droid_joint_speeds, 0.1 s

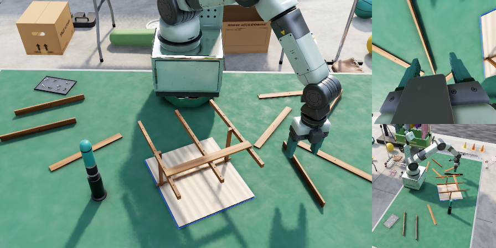R joints -39 56 4 80 -5 45 33, 432 351 125, -1 0 -100, 21 -98 0, 67. Camera 1165 22 910, -73 -2 -68, -2 100 0

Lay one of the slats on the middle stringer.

[-0.01, 0.43, 0.06, -0.38, -0.01, -0.07, -0.11, 0.60]
